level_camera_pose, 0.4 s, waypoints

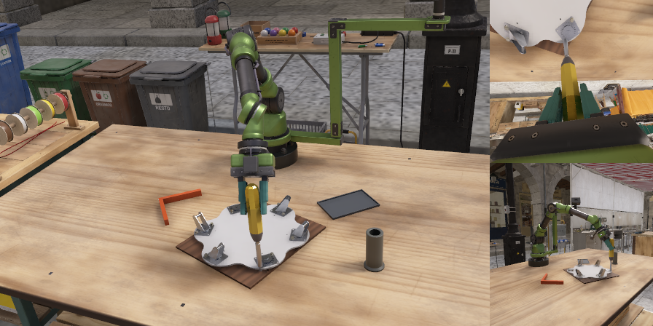R -41 602 950, -7 83 -56, 99 0 -12, 34. Camera 783, -5 45 89, 100 10 0
R490650488493583444599500488034

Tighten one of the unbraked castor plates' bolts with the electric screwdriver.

R490650487493583444599500488000
